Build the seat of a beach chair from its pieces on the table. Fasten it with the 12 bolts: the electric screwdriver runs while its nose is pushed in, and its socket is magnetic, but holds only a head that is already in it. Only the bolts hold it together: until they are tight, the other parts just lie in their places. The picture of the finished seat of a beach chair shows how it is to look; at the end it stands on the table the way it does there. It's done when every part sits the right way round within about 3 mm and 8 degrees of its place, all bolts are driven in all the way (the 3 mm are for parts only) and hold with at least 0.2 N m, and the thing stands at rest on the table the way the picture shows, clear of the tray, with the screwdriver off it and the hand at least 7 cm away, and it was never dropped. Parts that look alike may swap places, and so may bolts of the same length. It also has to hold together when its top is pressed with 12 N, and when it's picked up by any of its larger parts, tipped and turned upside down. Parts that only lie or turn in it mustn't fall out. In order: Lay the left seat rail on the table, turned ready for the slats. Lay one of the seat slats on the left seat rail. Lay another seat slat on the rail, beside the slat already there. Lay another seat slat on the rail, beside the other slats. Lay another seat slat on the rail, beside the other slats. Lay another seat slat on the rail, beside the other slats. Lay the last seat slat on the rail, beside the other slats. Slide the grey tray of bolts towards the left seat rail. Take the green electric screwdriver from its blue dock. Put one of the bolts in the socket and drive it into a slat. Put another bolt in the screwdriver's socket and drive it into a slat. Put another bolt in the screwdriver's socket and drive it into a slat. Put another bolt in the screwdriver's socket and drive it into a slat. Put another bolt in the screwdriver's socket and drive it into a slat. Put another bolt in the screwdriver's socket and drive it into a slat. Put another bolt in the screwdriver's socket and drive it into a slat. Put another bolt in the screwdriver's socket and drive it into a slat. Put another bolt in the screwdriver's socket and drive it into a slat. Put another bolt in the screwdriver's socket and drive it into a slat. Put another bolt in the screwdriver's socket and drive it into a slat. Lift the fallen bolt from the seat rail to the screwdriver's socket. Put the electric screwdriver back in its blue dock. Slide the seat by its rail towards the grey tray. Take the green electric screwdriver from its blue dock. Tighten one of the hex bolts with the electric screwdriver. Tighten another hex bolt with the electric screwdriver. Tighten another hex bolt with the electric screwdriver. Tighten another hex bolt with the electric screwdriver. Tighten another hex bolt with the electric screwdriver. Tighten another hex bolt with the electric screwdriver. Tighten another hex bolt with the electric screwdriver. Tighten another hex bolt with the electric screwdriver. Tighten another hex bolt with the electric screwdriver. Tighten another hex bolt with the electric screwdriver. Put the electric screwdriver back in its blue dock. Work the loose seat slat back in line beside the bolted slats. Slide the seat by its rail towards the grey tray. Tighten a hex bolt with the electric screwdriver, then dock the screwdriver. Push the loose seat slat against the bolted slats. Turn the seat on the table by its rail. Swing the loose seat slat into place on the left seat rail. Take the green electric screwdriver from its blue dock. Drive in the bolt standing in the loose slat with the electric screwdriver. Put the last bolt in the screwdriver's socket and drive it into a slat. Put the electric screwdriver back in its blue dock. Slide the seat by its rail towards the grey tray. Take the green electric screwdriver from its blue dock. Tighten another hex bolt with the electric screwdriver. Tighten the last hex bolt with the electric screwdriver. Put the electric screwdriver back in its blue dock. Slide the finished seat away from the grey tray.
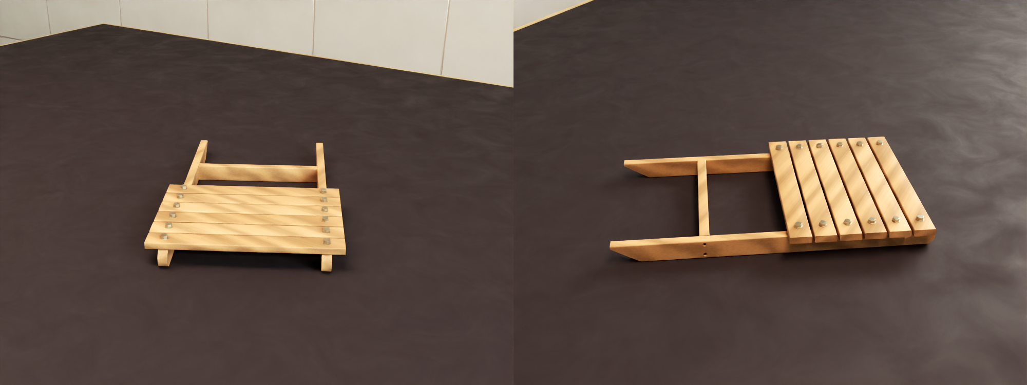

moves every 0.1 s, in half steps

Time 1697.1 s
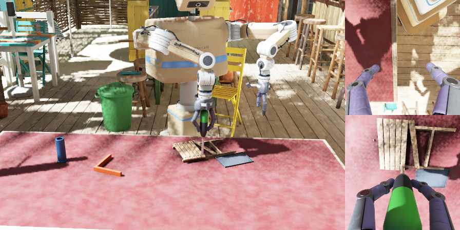C522 R537671627500600499594501534028t500477645i500522646e490576638 L616673694500600500499500600100t500558646i500442647e648579729

hold
hold
hold
hold
hold
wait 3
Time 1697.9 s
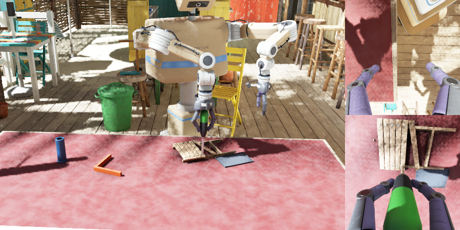C522 R537671627500600499594501534028t500477645i500522646e490576638 L616673694500600500499500600100t500558646i500442647e648579729

hold
hold
hold
hold
hold
hold
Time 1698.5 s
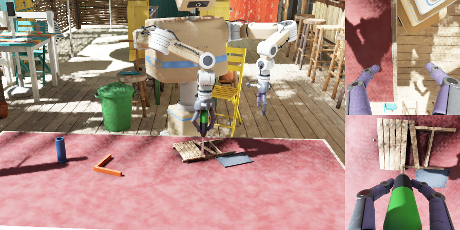C522 R537671627500600499594501534028t500477645i500522646e490576638 L616673694500600500499500600100t500558646i500442647e648579729

hold
hold
hold
hold
hold
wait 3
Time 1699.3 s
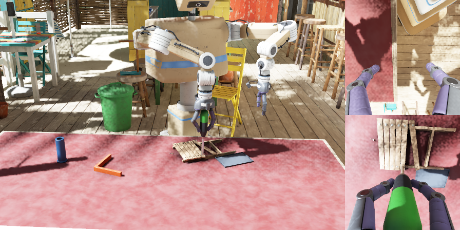C522 R537671627500600499594501534028t500477645i500522646e490576638 L616673694500600500499500600100t500558646i500442647e648579729

hold
hold
hold
hold
hold
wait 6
